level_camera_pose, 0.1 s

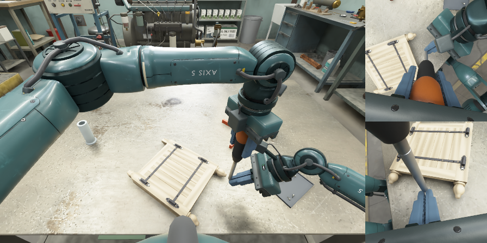R 158 480 270, -72 69 13, 18 0 98, 2. L 143 318 273, 1 100 1, 39 0 -92, 37. Base. Head 0 41. Camera 578, 0 66 75, 100 0 0
R540620318428569513518500598002 L536580318501600501539500408037 B500500500 E500500

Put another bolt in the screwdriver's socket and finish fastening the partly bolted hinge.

R539619318428568513518500598000 L536579318501600501539500408027
